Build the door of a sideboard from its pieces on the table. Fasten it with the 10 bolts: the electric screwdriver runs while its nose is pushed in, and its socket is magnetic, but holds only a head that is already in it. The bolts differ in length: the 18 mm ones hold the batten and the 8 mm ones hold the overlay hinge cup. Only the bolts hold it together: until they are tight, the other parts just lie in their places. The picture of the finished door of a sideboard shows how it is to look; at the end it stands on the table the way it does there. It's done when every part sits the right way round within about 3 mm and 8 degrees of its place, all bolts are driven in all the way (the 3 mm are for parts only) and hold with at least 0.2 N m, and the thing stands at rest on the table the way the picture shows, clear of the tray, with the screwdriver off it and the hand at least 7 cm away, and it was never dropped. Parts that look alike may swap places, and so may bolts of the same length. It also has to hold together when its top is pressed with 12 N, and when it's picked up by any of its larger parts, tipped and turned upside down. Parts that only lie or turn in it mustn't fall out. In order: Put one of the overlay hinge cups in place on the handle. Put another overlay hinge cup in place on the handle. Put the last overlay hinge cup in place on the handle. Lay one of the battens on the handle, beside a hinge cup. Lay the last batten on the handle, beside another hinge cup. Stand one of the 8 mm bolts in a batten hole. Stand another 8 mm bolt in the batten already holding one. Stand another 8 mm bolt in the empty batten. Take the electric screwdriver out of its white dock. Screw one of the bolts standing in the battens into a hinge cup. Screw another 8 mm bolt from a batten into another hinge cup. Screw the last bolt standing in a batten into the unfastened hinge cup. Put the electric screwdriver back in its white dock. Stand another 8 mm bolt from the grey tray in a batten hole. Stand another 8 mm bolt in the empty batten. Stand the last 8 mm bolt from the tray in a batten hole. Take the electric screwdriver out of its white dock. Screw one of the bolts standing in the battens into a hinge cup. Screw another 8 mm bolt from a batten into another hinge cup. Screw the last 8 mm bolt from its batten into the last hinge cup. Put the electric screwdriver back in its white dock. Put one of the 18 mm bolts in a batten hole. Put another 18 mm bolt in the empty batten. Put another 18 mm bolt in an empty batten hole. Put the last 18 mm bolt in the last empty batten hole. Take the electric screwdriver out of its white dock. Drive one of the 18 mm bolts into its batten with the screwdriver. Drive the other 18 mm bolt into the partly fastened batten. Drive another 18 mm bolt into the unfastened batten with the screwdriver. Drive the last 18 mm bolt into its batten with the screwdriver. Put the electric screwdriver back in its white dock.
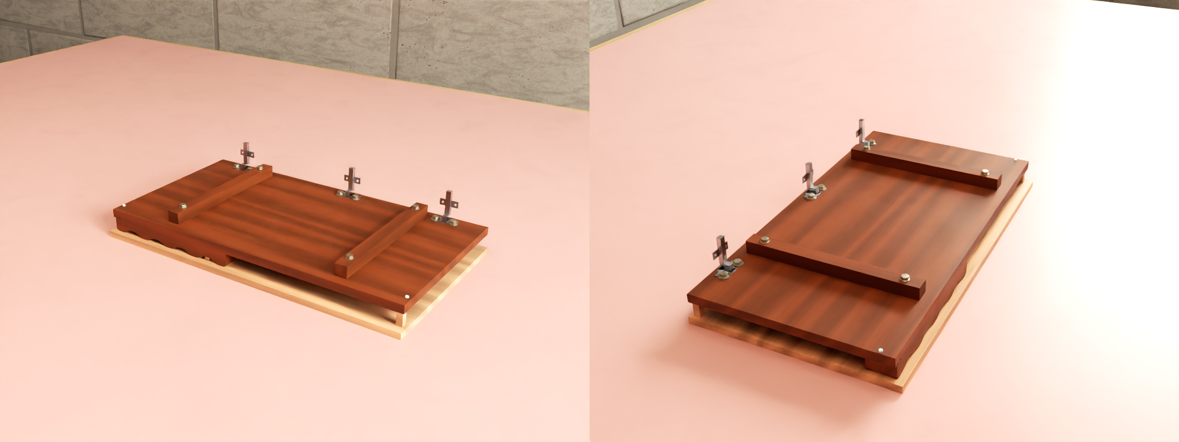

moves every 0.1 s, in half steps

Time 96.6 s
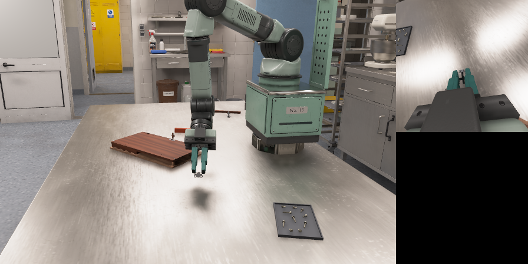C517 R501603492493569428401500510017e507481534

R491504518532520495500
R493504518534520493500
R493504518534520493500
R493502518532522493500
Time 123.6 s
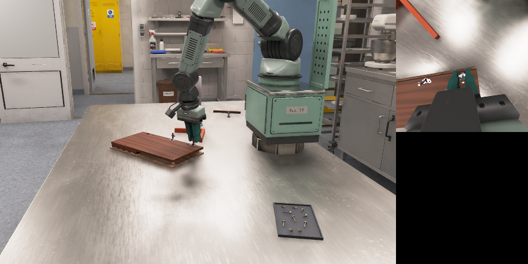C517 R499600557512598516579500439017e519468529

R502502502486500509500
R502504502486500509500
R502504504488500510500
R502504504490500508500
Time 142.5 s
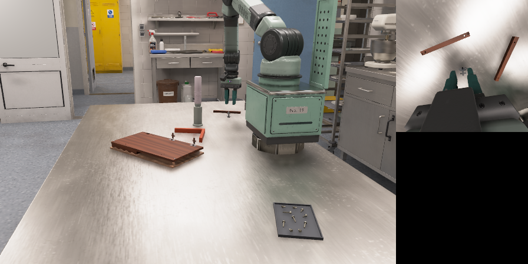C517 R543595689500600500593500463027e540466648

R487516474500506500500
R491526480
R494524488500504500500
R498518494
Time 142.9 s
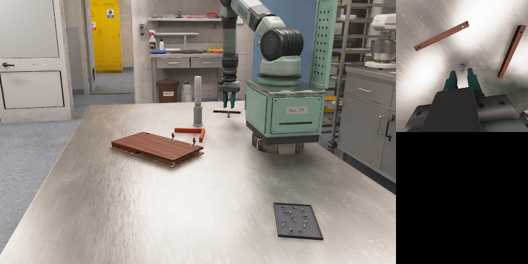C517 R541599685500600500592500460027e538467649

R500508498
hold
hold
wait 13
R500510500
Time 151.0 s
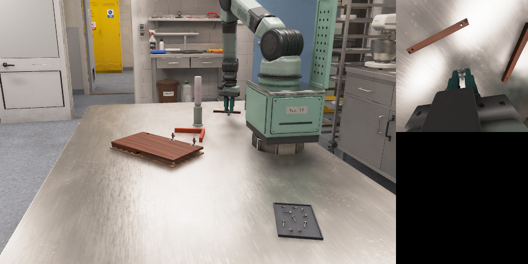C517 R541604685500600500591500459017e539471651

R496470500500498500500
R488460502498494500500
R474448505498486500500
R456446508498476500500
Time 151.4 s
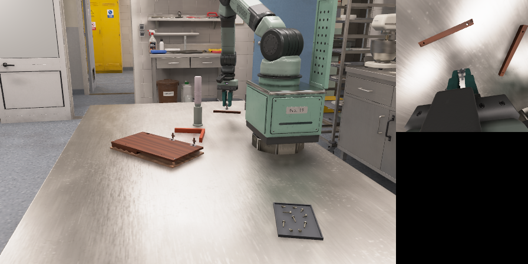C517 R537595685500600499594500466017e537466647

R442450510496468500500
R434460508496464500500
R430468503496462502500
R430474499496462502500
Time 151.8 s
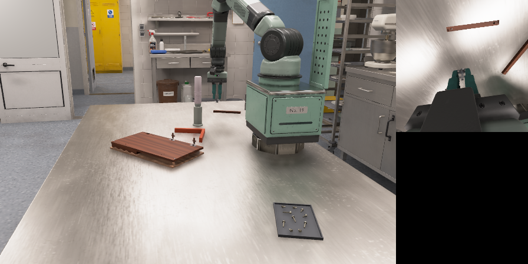C517 R524587687500600496600500491017e532463641

R428476497496462500500
R428480493496462500500
R428482489494462500500
R428486487494462500500
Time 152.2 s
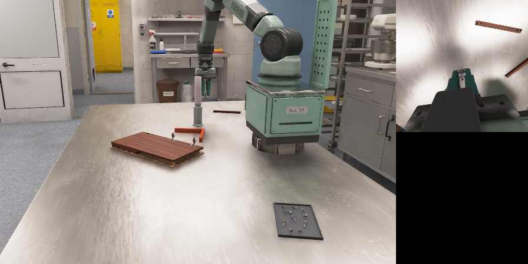C517 R509583685502600493598500518017e527464637

R429486483496462500500
R431488479496462500500
R433488476496462500500
R433490472496462498500
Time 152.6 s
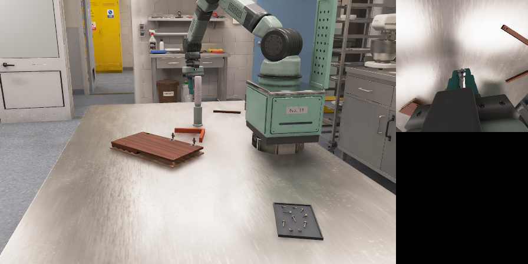C517 R495580681504599491590500544017e522466634

R437492470496462498500
R437494466496462498500
R437494462496462498500
R439494460498462498500
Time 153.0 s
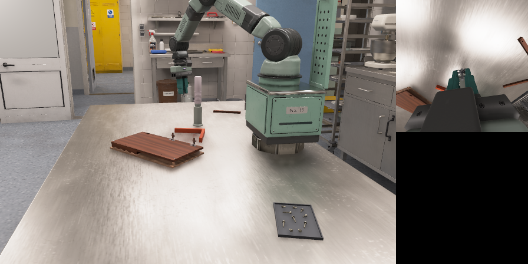C517 R482579673509599490575500566017e517468631

R442496456498462498500
R446498454498462496500
R448498452496462496500
R450496450496462496500
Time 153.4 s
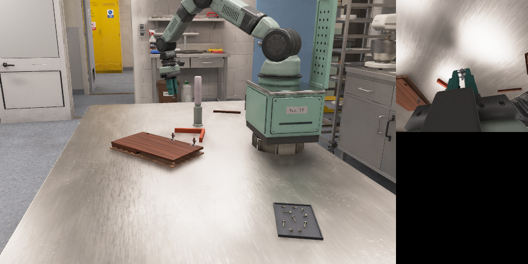C517 R471578664514599491554500584017e511470626

R452498448498462496500
R456502444498462496500
R456502442498462496500
R458502440498462496500
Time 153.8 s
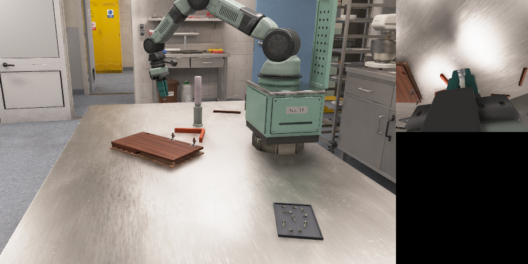C517 R462578652519598494529500596017e506473620

R460502438498462496500
R466504439500462496500
R468504435500462496500
R470504433500462496500
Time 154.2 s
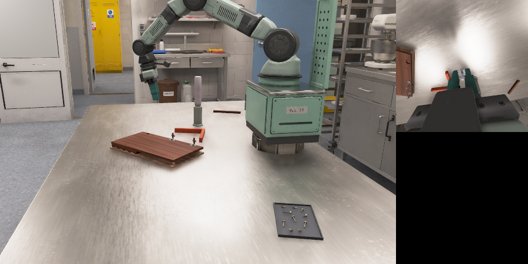C517 R455579640522597500503500600017e502474612

R474506435500462496500
R478508433500462496500
R481508431500462496500
R484508433500462496500
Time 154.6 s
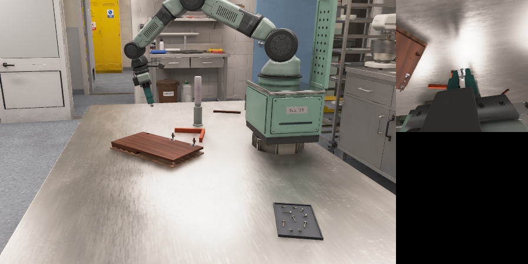C517 R450581626524597506475500597017e499475604

R489510432500462496500
R493512430502462496500
R495514428502462496500
R497516430502462496500
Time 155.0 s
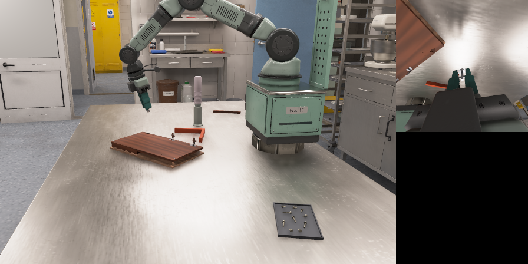C517 R449583611524596514450500587017e497475595

R501520432502462496500
R505522430502462496500
R507528432502464498500
R508534436502466498500
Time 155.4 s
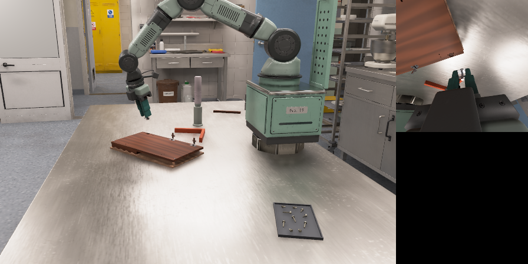C517 R449588597522595522429500571017e495475585

R508540450502472498500
R507546462502480498500
R505542478502488498500
R502532492
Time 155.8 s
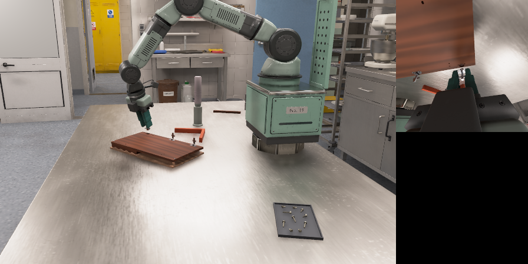C517 R451597591520594526421500561017e493480579

R500518500
hold
hold
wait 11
R500504500
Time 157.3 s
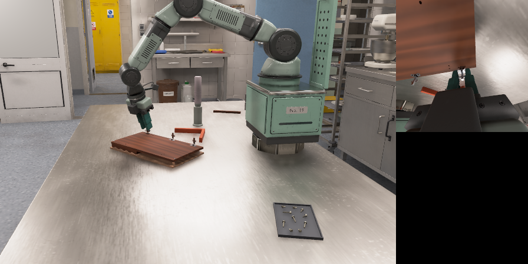C517 R451598591520594526421500561017e493481579

R500508502502500502500
R498508502
R500506500
R500504500
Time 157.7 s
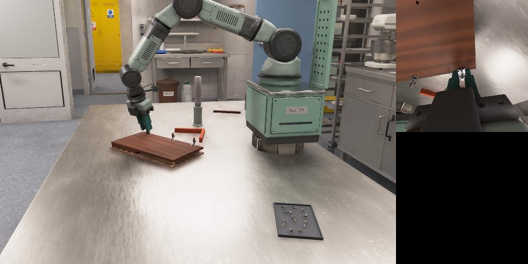C517 R451600591519594527421499561017e492482578

R500504500
R500504500
hold
R500500500
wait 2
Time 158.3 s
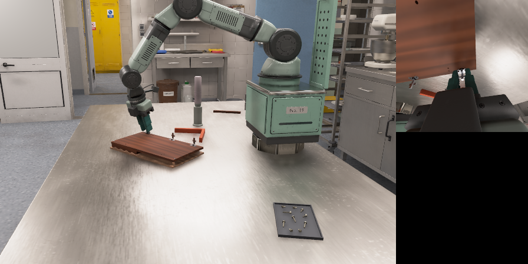C517 R451600591519594527421499561017e492482578

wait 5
R498500498
hold
hold
R500500498
R498500498
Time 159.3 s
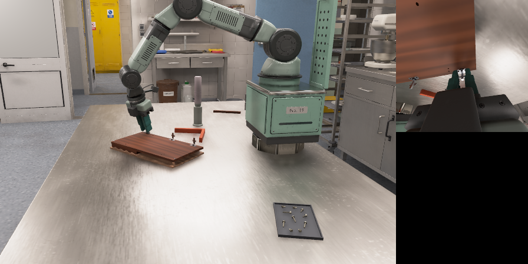C517 R450600591519594527421499561017e492483578

hold
R498502498
hold
hold
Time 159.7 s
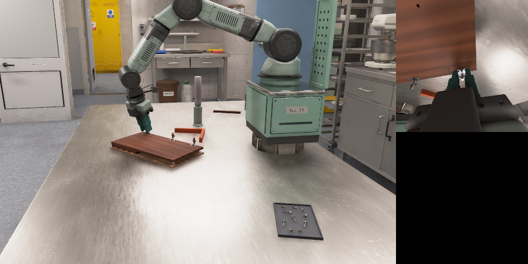C517 R450600590520594527421499561017e492483578

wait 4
R498500500498500502500
R498502500494500506500
R500504500490500510500
R500504502488500512500
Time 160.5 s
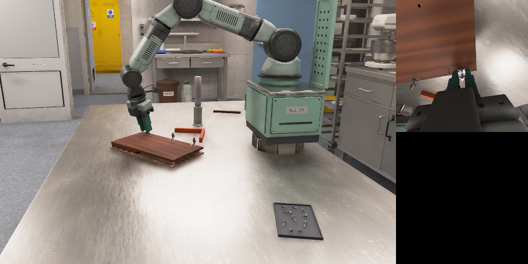C517 R450601590517596524421499561017e492481579

R500502502486500511500
R500502502484500511500
R500504502486500511500
R502504502486500511500
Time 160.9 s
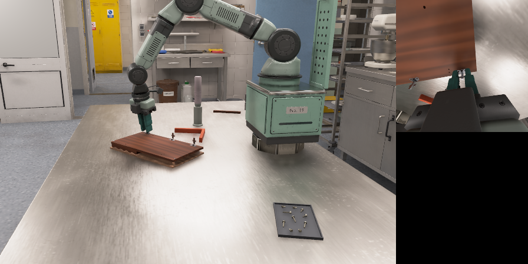C517 R450601591509599513421499561017e494478586

R502504502488500512500
R502504504488500510500
R502504504490500508500
R502504504492500508500
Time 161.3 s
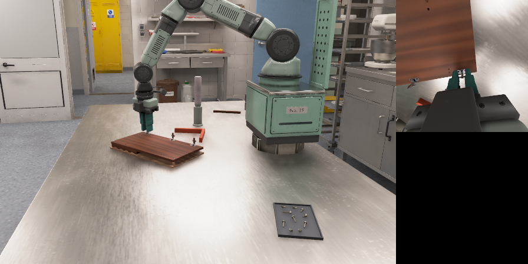C517 R451601591502600504421499561017e496475593

R502504502494500506500
hold
R502502502
hold
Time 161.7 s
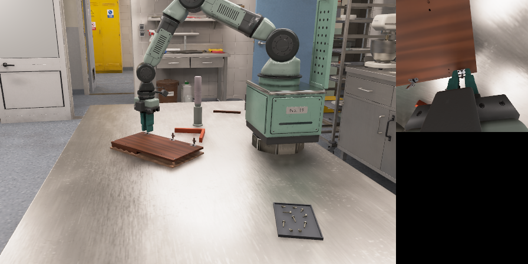C517 R451601591499600501421499561017e497475595

hold
hold
R500502502
hold
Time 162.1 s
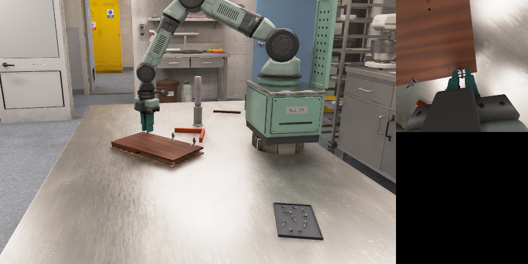C517 R451601591499600501421499561017e497475595

R500502502
R500504502
hold
hold
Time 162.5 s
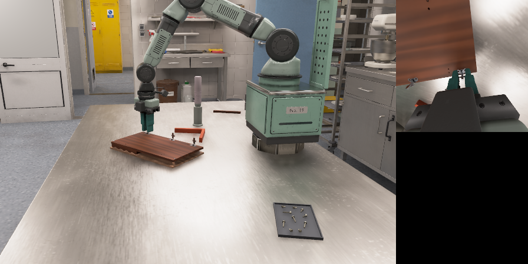C517 R451602591500600501421499561017e497475595

R500504500
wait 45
R500502500
R500502500500500500515
R500502500500500500509
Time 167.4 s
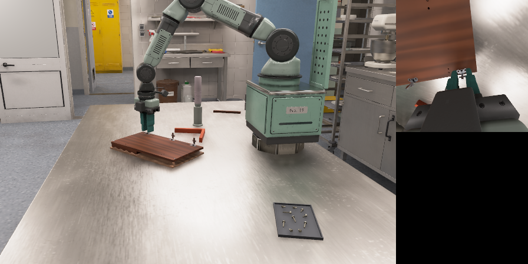C517 R451602592500600501421499561028e497475595

hold
hold
R500498500
R500490500
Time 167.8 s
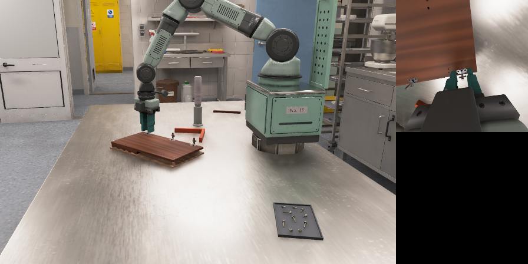C517 R451602592500600501421499561026e496475595

R500480500
R500474500
R500474500
R500474500
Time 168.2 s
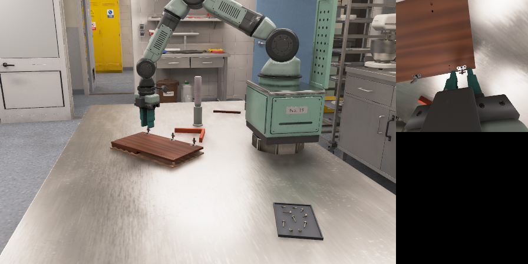C517 R451597592499600501421499561026e498472595

R498474502
R493478514500508500500
R485482531500516500500
R480488553500524500500
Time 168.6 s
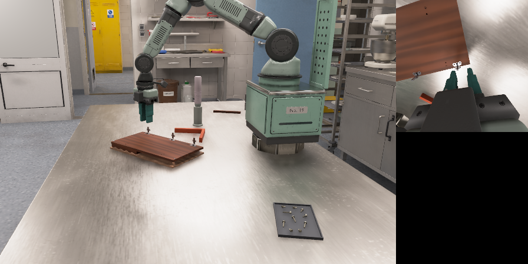C517 R449592596499600501426499567026e500469597

R478492567500532500500
R479496579500538500500
R481498583500538500500
R489500586500538500500
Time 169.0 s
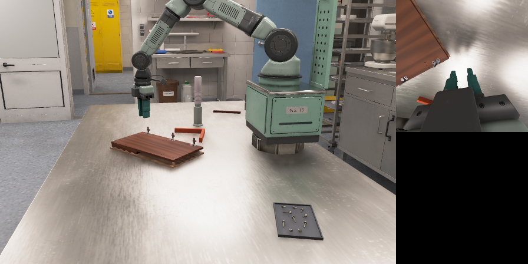C517 R445591612500600501445499584026e500472604

R493498586500540500500
R499500588500540500500
R503502590500540500500
R509502586500538500500
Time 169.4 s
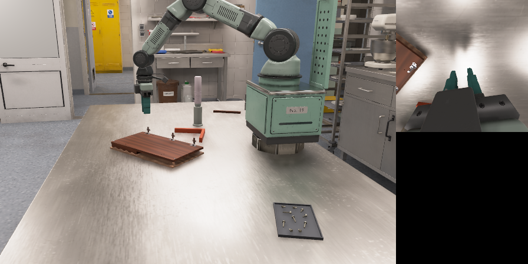C517 R445591630500600501471499596026e501476612

R513500585500538500524
R519502583500538500500
R523504583500538500500
R529502581500538500500
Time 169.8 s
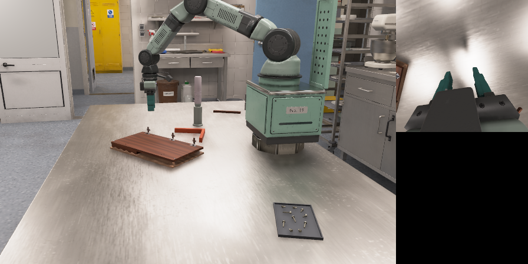C517 R449592647501600501498499600050e503478619

R535504577500538500500
R539504577500540500500
R541504574500540500500
R547502570502538500500
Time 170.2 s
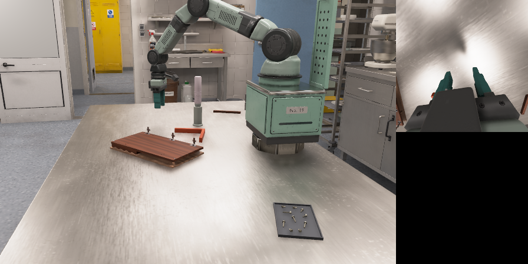C517 R457593663501600500526499597050e506480627

R552502568502538500500
R558504566500538502500
R562506562500538500500
R566504556500540500500
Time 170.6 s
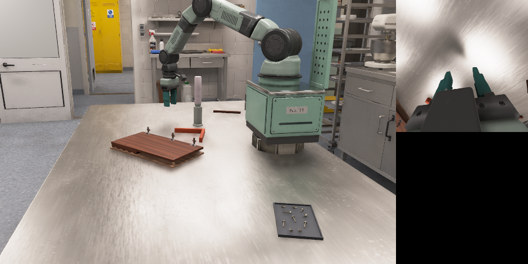C517 R469593676501600501551499586050e511479633

R566504552500540500500
R570504549500538500500
R572504545500538500500
R577504541500538500500
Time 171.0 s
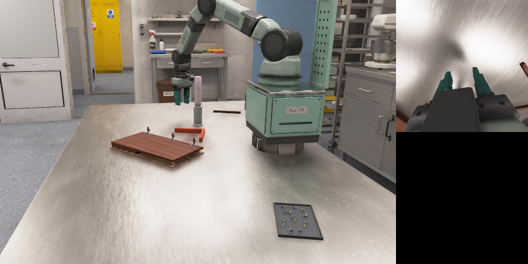C517 R484594685501600500573499569050e517478638

R579504537500540500500
R583506529500540500500
R585506525500540500500
R583506519500538500500
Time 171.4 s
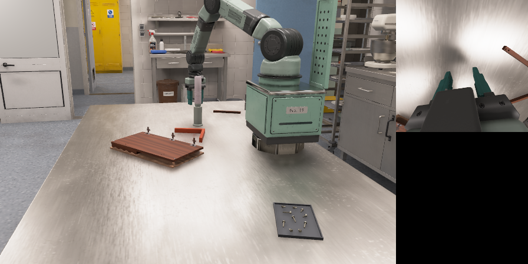C517 R501595691500600500589500546050e523475643

R585504517500538500500
R584504509500538500500
R588506505500540500500
R586506497500538500500
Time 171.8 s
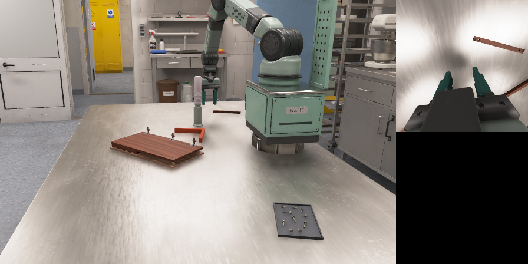C517 R518597693500600500598500520050e531472647

R586504493500538500500
R589504487500540500500
R587504481500540500500
R583506475500538500500
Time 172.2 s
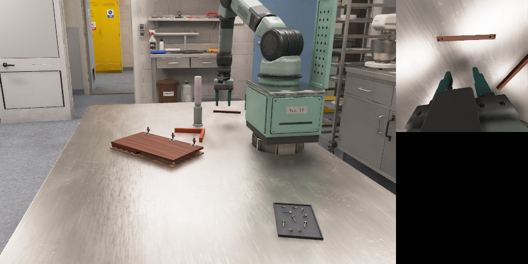C517 R536597690500600500600500492050e539468649

R585506469500538500500
R581506465500538500500
R577504461498538500500
R574506453498538498500
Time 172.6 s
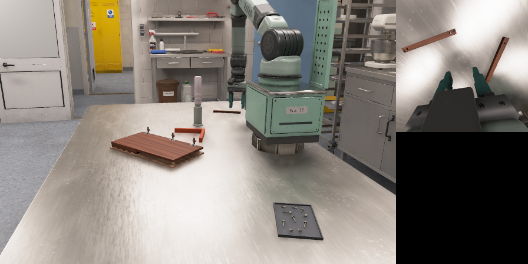C517 R553599682500600500594500465050e549465652

R572506449500538498500
R566508446500536500500
R558506452500532500500
R546504458500526500500
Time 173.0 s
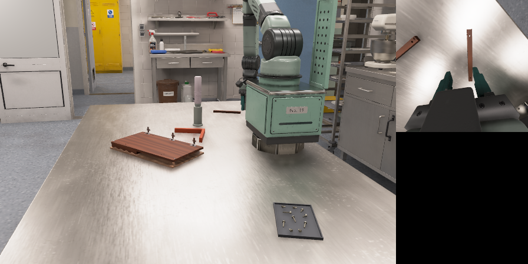C517 R566600672500600500582500443050e561462653

R531502465500520500500
R517502479500512500500
R504500492
hold
R500500500
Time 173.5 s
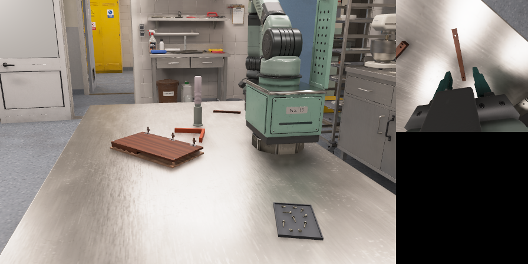C517 R569600668500600500578500437050e567461654

hold
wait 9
R500500500500500500494
R504506504500502500500
R508514510
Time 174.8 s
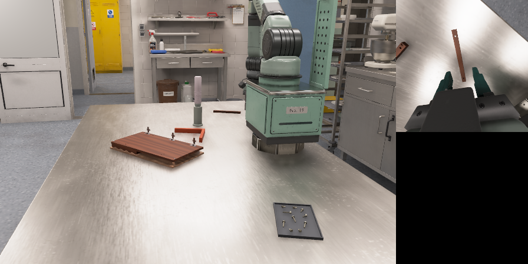C517 R569601669500600500578500437044e567461654

R508526512500504500504
R504536508500502500504
R502536504500502500504
R500528502500500500504
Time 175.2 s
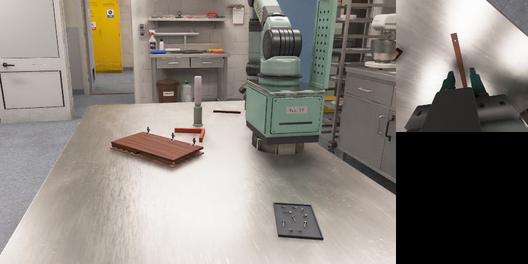C517 R570608670500600500577500436032e569467659

R502520500500500500504
R500516500
R500508500
hold
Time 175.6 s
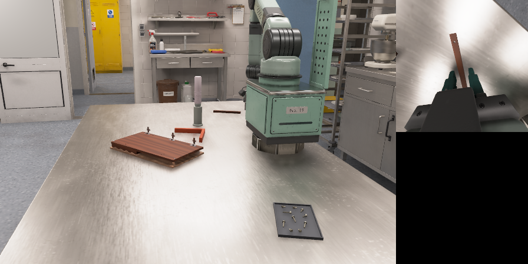C517 R570610670500600500577500436031e570470661

hold
R500500500500500500503
hold
R500500500500500500469
hold
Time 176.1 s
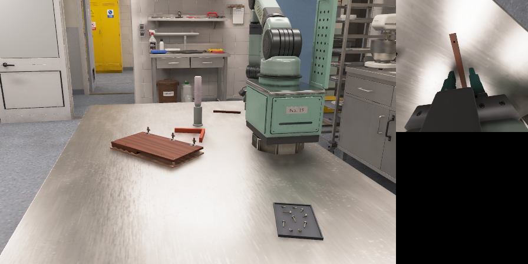C517 R570610670500600500577500436030e570470661

hold
hold
hold
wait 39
R500494500
